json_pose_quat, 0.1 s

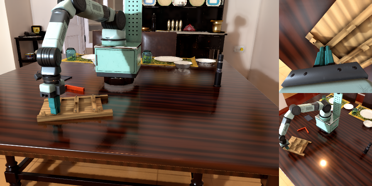R 598 -142 39, -1 -1 -100, -97 23 1, 6. Camera 1436 313 429, -94 -12 -33, -13 99 1
{"arm": {"position": [0.598, -0.142, 0.039], "rotation": [0.006, 0.619, -0.785, 0.000], "gripper": 0.006}}

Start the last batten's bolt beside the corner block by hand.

{"arm": {"position": [0.598, -0.143, 0.039], "rotation": [0.007, 0.442, -0.897, -0.002], "gripper": 0.003}}
